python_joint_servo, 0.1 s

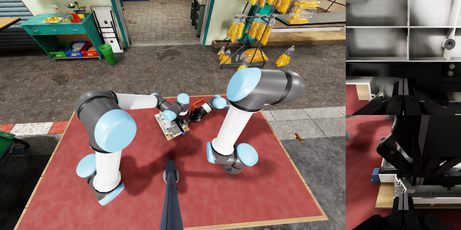R joints -11 17 132 101 44 34, 385 -170 50, -36 80 -47, 91 41 0, 0. L joints 45 29 102 130 90 -20, 386 -102 40, -1 -1 -100, 91 41 -1, 0. Camera -89 -5 852, 56 -4 -83, -6 -100 0
right.servo_j([-0.189, 0.290, 2.302, 1.768, 0.774, 0.589])
right.gripper.move(0.000)
left.servo_j([0.794, 0.503, 1.774, 2.266, 1.574, -0.350])
left.gripper.move(0.000)

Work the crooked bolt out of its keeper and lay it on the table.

right.servo_j([-0.196, 0.290, 2.300, 1.762, 0.779, 0.582])
left.servo_j([0.795, 0.505, 1.773, 2.268, 1.576, -0.347])
